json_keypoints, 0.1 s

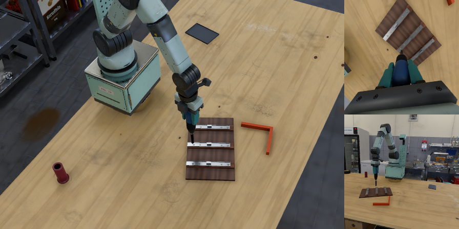R 384 -117 202, 2 3 -100, 99 -17 2, 36. Camera 917 -1001 1465, -37 53 -77, 86 51 -6
{"arm": {"points": [380.9, -119.9, 322.4, 356.0, -112.2, 202.0, 411.1, -121.5, 202.9]}}

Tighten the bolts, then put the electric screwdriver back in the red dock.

{"arm": {"points": [382.7, -114.1, 316.5, 361.0, -110.5, 196.3, 406.2, -118.2, 196.6]}}
